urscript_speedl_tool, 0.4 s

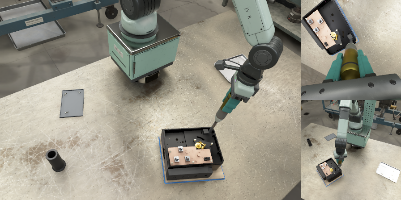R 308 595 445, -12 99 -6, 25 9 96, 32. Camera 829, 6 80 60, 100 -8 0

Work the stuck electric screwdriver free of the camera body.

speedl(in_tool([-0.020, 0.002, -0.001, 0.02, 0.11, 0.00]), a=5)
rq_move(254)
